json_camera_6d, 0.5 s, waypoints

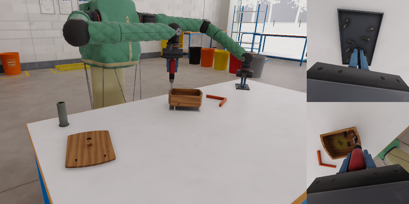R 105 -181 1256, -1 94 34, -100 -4 9, 35. L 678 -121 1694, 0 94 35, 91 15 -39, 5. Camera 477, 1 -94 -34
{"right": {"position": [0.105, -0.181, 1.256], "rotation": [-0.094, 0.339, -0.936, -0.996, -0.040, 0.085], "gripper": 0.035}, "left": {"position": [0.678, -0.121, 1.694], "rotation": [0.417, -0.313, 0.853, 0.909, 0.149, -0.390], "gripper": 0.005}}

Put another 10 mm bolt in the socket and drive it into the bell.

{"right": {"position": [0.105, -0.177, 1.258], "rotation": [-0.093, 0.339, -0.936, -0.996, -0.041, 0.084], "gripper": 0.001}, "left": {"position": [0.678, -0.120, 1.694], "rotation": [0.417, -0.313, 0.853, 0.909, 0.148, -0.390], "gripper": 0.000}}
